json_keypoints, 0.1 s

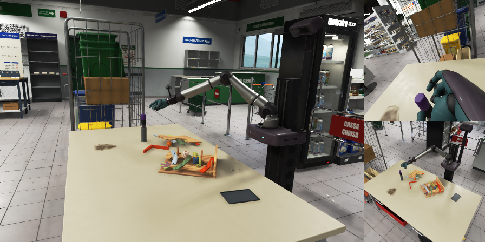R 703 -499 251, 85 10 -52, 10 -99 -2, 26, tips 16 18 106, 16 77 108, 7 43 75, -10 40 67, -21 39 59. Base. Camera 1198 1263 573, -38 -90 -22, -92 38 3
{"arm": {"points": [601.8, -510.8, 313.9, 701.1, -476.2, 251.5, 705.9, -522.4, 250.8], "thumb": [16.0, 18.5, 106.4], "index": [16.0, 76.5, 107.8], "middle": [6.6, 43.3, 74.8], "ring": [-9.6, 40.3, 66.7], "little": [-21.4, 39.4, 59.3]}, "base": [0.0, 0.0, 0.000]}

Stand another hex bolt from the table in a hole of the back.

{"arm": {"points": [595.0, -480.0, 338.2, 685.1, -428.2, 274.7, 697.1, -467.7, 272.9], "thumb": [16.0, 22.5, 106.4], "index": [17.0, 70.5, 106.7], "middle": [6.6, 43.3, 71.8], "ring": [-9.6, 40.3, 64.7], "little": [-21.1, 39.4, 59.0]}}
